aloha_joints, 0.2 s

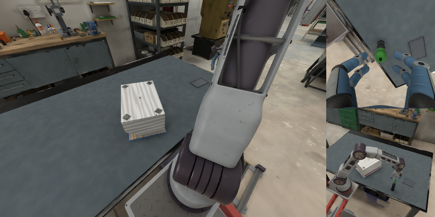R joints 64 27 90 0 64 -35, 553 -521 250, 0 2 -100, 87 -49 -1, 58, tips 19 -37 146, 18 37 146, -18 37 146, -18 -37 146. Torso joints 357. Base. Camera 292 138 570, 53 -45 -72, -65 -76 0
[1.122, 0.475, 1.565, 0.007, 1.118, -0.612, 0.46, 0.019, -0.037, 0.146, 0.018, 0.037, 0.146, -0.018, 0.037, 0.146, -0.018, -0.037, 0.146, 0.357, 0.000, 0.000, 0.000]

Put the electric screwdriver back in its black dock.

[1.122, 0.464, 1.541, 0.007, 1.155, -0.611, 0.46, 0.019, -0.037, 0.147, 0.018, 0.038, 0.146, -0.018, 0.037, 0.146, -0.018, -0.037, 0.146, 0.357, 0.000, 0.000, 0.000]
